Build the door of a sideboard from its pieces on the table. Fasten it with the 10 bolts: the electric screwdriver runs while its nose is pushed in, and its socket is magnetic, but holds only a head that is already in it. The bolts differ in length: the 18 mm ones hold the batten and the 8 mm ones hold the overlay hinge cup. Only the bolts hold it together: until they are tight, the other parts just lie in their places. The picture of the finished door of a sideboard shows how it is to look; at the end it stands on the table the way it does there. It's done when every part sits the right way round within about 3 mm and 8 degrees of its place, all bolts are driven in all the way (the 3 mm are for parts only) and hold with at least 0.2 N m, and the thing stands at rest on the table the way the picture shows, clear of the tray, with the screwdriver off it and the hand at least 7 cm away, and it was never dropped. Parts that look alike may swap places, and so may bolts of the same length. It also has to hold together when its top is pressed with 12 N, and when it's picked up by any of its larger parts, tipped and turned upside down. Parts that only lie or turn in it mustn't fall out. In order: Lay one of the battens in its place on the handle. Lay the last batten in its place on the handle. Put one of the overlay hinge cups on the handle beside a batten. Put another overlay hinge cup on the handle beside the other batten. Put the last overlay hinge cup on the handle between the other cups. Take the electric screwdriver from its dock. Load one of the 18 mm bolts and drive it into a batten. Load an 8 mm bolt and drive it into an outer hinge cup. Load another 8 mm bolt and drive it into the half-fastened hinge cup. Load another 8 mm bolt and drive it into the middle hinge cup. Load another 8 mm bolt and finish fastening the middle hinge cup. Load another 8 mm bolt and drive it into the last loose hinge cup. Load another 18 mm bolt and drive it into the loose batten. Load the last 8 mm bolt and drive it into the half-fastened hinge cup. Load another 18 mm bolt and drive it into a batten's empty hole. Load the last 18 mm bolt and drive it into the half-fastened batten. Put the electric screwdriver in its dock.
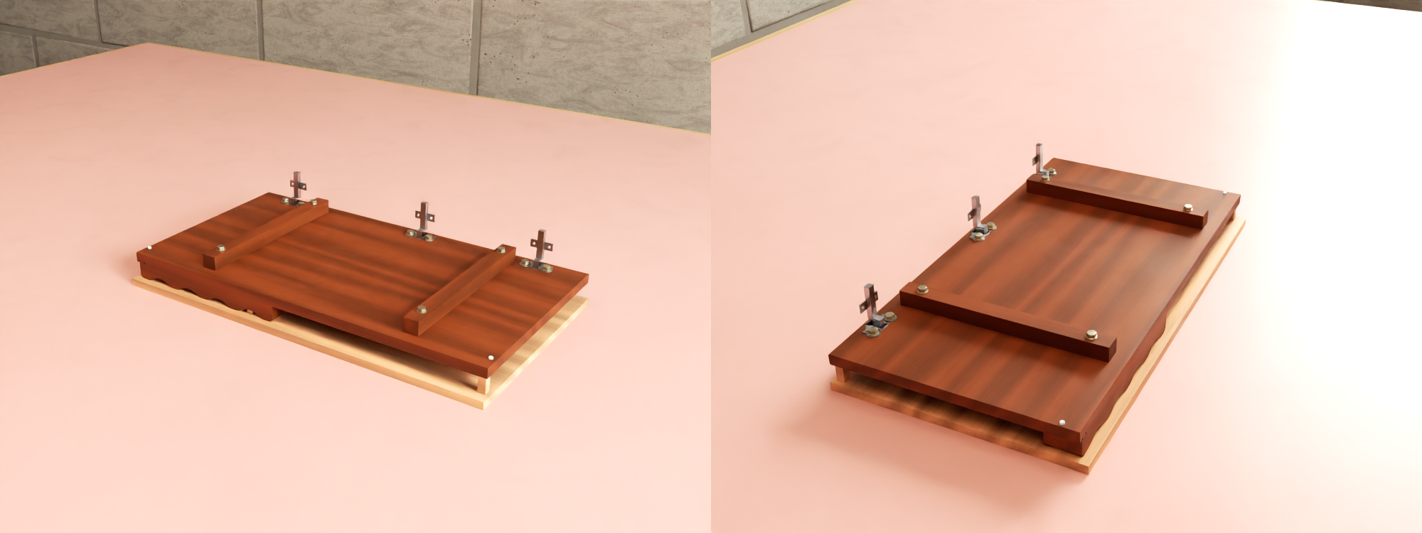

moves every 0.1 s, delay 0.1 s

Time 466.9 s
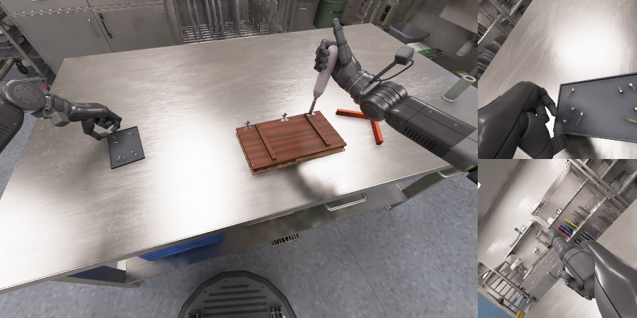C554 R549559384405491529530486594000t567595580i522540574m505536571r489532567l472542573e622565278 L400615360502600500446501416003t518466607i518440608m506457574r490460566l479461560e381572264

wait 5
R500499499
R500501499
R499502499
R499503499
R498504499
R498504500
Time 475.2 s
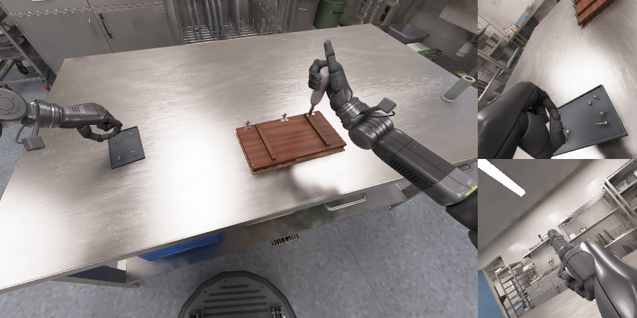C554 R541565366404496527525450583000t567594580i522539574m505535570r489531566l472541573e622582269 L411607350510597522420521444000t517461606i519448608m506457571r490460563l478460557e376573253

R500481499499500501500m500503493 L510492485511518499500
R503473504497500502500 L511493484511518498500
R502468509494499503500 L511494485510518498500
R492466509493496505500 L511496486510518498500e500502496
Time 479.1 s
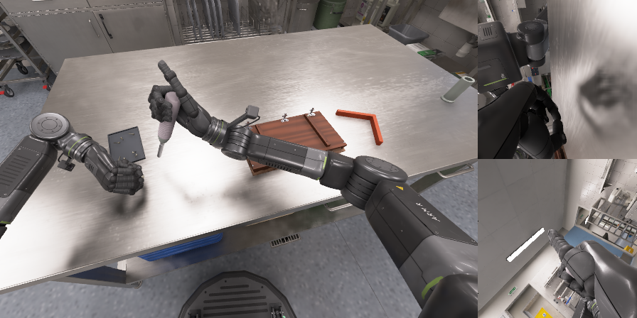C554 R459556323429455446457467584000t567594580i522539573m505535570r489531565l472541573e573587300 L441613314579556525468502595000t518461606i520449608m506457569r490459562l478460555e385589254

hold
Lt500498499m500500499r500499499
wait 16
Lt501498499
hold
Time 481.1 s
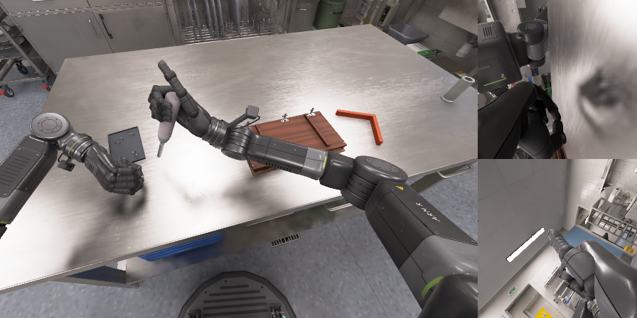C554 R459556323429455446457467584000t567594580i522539573m505535570r489531565l472541573e573587300 L441613314579556525468502595000t518461606i520449608m507457567r490458560l479459555e385589254

hold
hold
hold
R501498496501498501500
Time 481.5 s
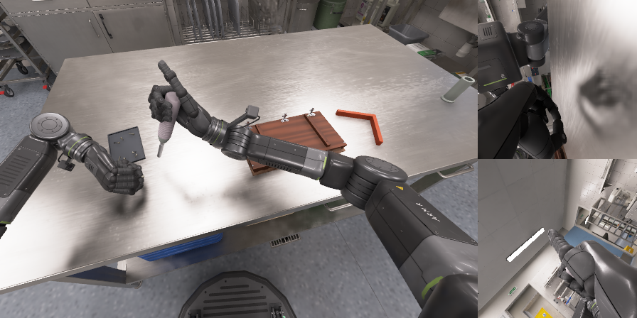C554 R459556323429455446457467584000t567594580i522539573m505535570r489531565l472541573e573587300 L441613314579556525468502595000t518461606i520449608m507457567r490458560l479459555e385589254

R502497494502497501500
R502497490503494501500
R503496487504492501500
R503497484504489502500
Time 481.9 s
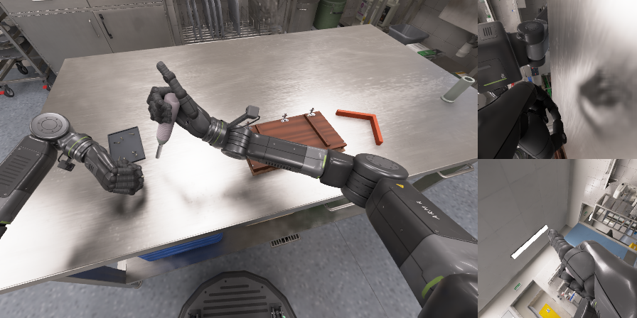C554 R459556321432455441453465581000t567594580i522539573m505535570r489531565l472541573e573586301 L441613314579556525468502595000t518461606i520449608m507457567r490458560l479459555e385589254

R504496482505488503500
R503498481505487503500
R502499482505488502500r500503494
R501500483505490502500
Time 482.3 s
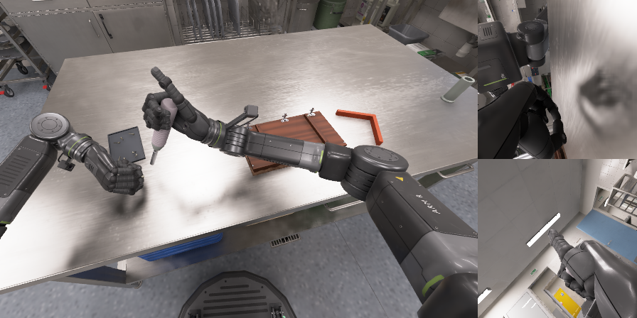C554 R461556314444457429442459570000t567594580i522539573m505535569r489531565l472541573e572582303 L441613314579556525468502595000t518461606i520449608m507457567r490458560l479459555e385589254

R500502486505491502500
R499502487504492502500
R499503489503494501500
R500502492502496501500
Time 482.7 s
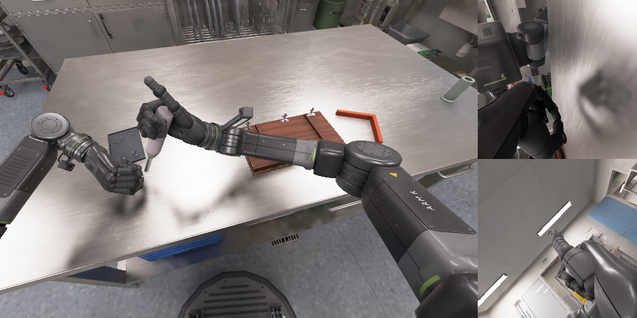C554 R460557309454459421435455561000t567594580i522539573m505535569r489531565l472541573e568580304 L441613314579556525468502595000t518461606i520449608m507457567r490458560l479459555e385589254

R500500494502497501500
R500499496 Lt500498499
hold
hold
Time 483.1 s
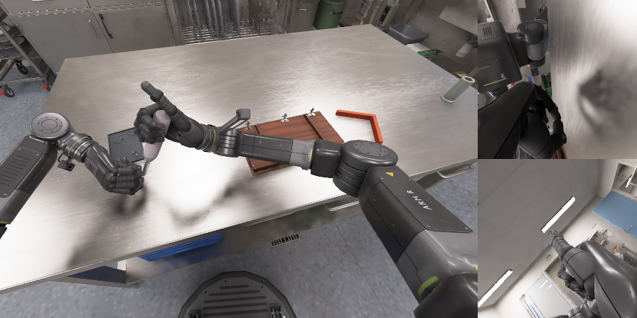C554 R460558307457460419433453558000t567594580i522539573m505535569r489531565l472541573e566580305 L441613314579556525468502595000t518461606i520449608m507457567r490458560l479459555e385589254

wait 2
Re499509497 L501498499
hold
L501499499
L500498499
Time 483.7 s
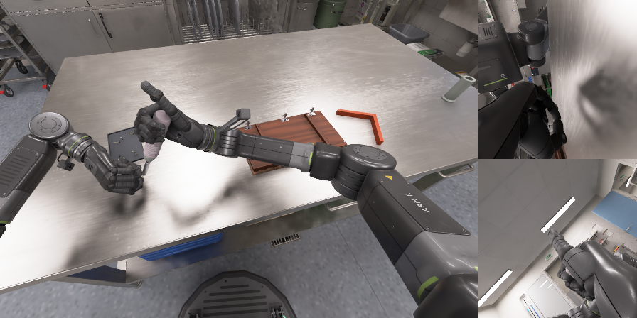C554 R460558306457460419433453558000t567594580i522539573m505535569r489531565l472541573e566582304 L441612314579556525468502595000t518461606i520449608m507457567r490458560l479459555e385589254

hold
hold
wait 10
R500499498
R499501498
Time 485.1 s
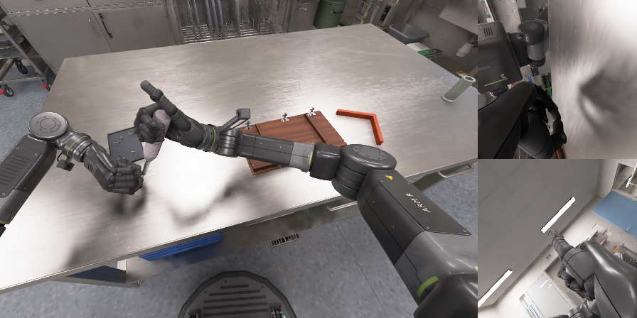C554 R460558306457460419433453558000t567594580i522539573m505535569r489531565l472541573e566582304 L441612314579556525468502595000t518461606i520449608m507457567r490458560l479459555e384589253

R498503497
R498503498
R499502498
R500501498
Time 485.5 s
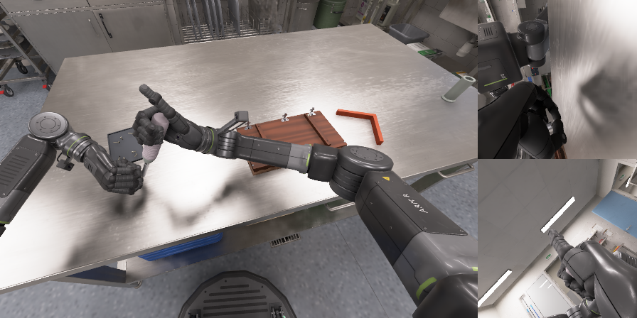C554 R459559306457460419433453558000t567594580i522539573m505535569r489531565l472541573e565583303 L441612314579556525468502595000t518461606i520449608m507457567r490458560l479459555e384589253

R500500498
hold
R500499499
hold
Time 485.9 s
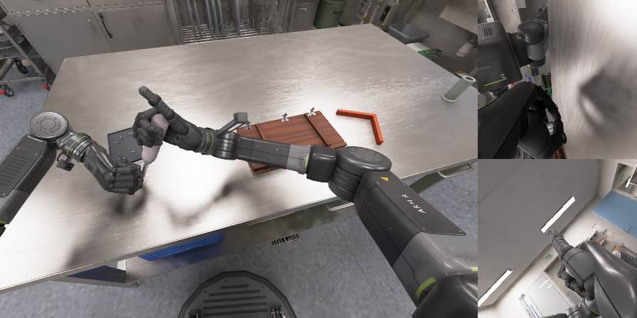C554 R459560306457460419433453558000t567594580i522539573m505535569r489531565l472541573e565583303 L441612314579556525468502595000t518461606i520449608m507457567r490458560l479459555e384589253

R500499500
R500498500
R500498500
hold
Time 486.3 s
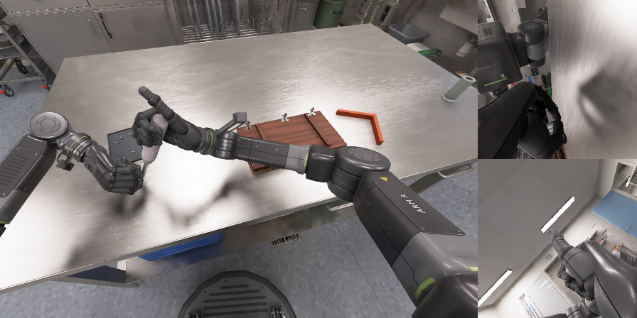C554 R458560306457460419433453558000t567594580i522539573m505535569r489531565l472541573e564583303 L440612314579556525468502595000t518462606i520449608m507457567r490458560l479459555e385589254

R500498501
R499497502500500499500
R497496503499499498500
R496496504499498498500
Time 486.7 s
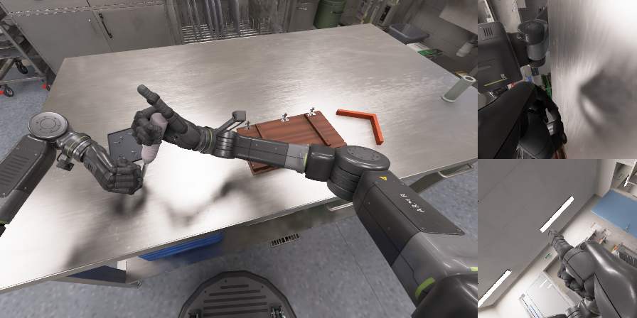C554 R458560307457460419433455558000t567594580i522539573m505535569r489531565l472541573e564583303 L440612314579556525468502595000t518462606i520449608m507457567r490458560l479459555e384589254

R496496505498498498500
R496497505498498497500
R497497504498499498500l500500497
R498497503499499498500
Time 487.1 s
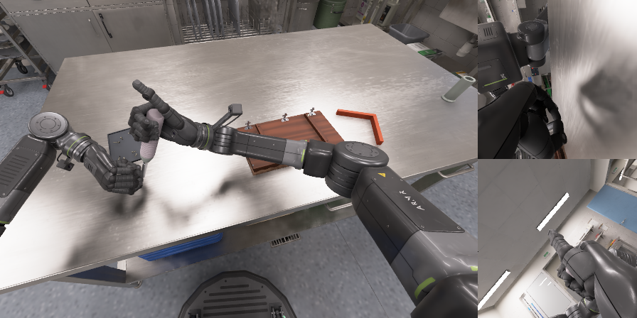C554 R456559310458458420429460558000t567594580i522539573m505535569r489531565l472541573e562580305 L441612314579556525468502595000t519462606i520449608m507457567r490458560l479459555e385589254

R499497501
R500497500
R501497499
R503495500m500503493
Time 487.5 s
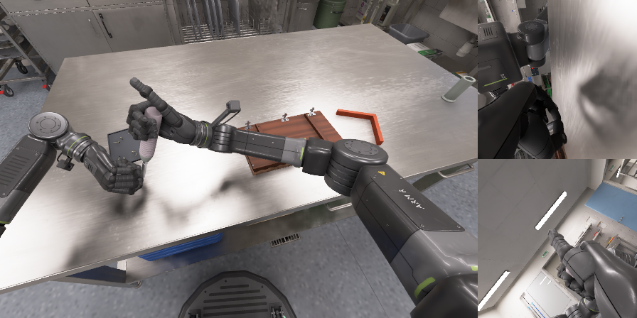C554 R455558310458458420428462558000t567594580i522539573m505535569r489531565l472541573e562580305 L441612314579556525468502595000t518462606i520449608m507457567r490458560l479459555e385589253

R504493500
R504492500
R505491501 L501499499
R506491504 Lt500497499
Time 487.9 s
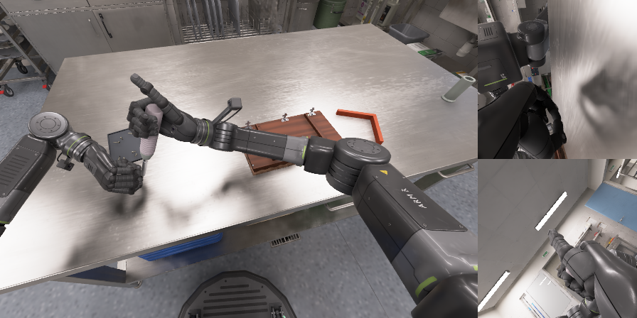C554 R456557311457458420428462558000t567594580i522539573m505535569r489531565l472541573e563579305 L441612314579556525468502595000t518461606i520450607m507457567r490458560l479459555e385589254

R509491508
R511493512
R513497515501500501500
R515502516503501503500 L501499499
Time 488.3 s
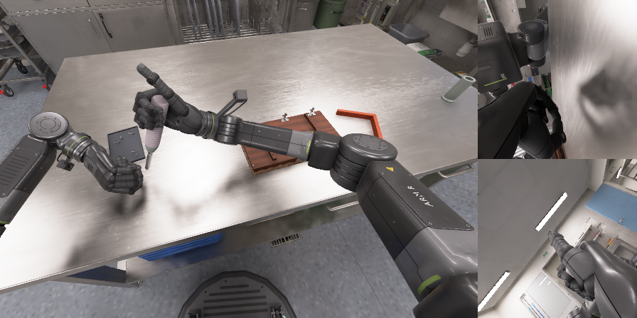C554 R459554315457458420428462558000t567594580i522539573m505535569r489531565l472541573e564577306 L441612314579556525468502595000t518460606i520450607m507457567r490458560l479459555e385589254

R515506515504502504500
R514507512505503505500
R511505508504502504500
R509503505503501503500
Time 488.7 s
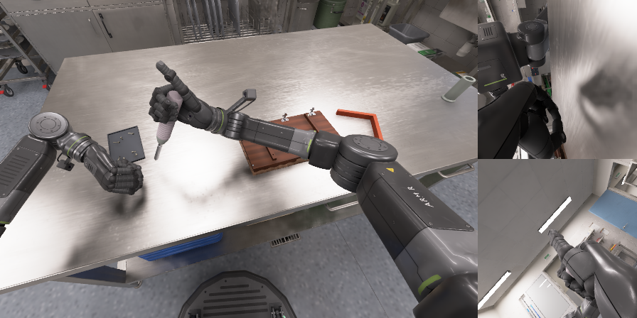C554 R464557321457460419432455558000t567594580i522539573m505535569r489531565l472541573e565578306 L441612313579556525468502595000t518460606i520450607m507457567r490458560l479459555e384589253

R505501502
R503500500501500501500
hold
hold
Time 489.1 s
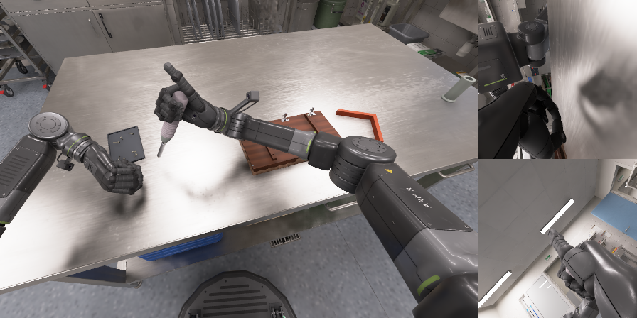C554 R466558322457460419433453558000t567594580i522539573m505535569r489531565l472541573e564578305 L441612313579556525468502595000t518460606i520450607m507457567r490458560l479459555e384589253

hold
hold
hold
hold
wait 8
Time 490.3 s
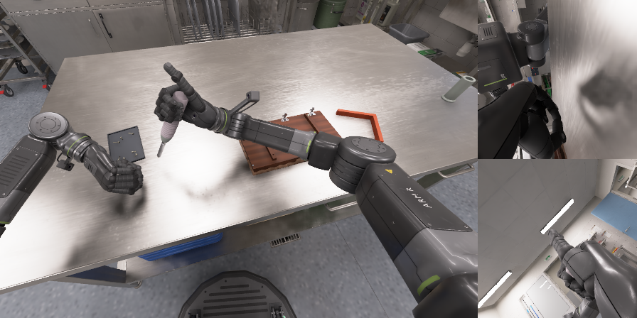C554 R466558322458460419433453558000t567594580i522539573m505535569r489531565l472541573e564578305 L441612313579556525468502595000t518460606i520450607m507457567r490458560l479459555e384589253

hold
hold
hold
hold
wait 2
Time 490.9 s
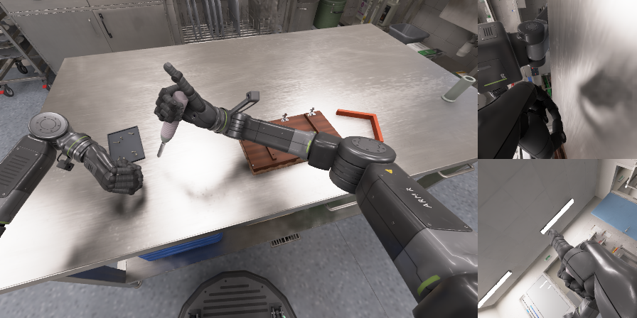C554 R466558322458460419433453558000t567594580i522539573m505535569r489531565l472541573e564578305 L441612313579556525468502595000t518460606i520450607m507457567r490458560l479459555e384589253

hold
hold
hold
hold
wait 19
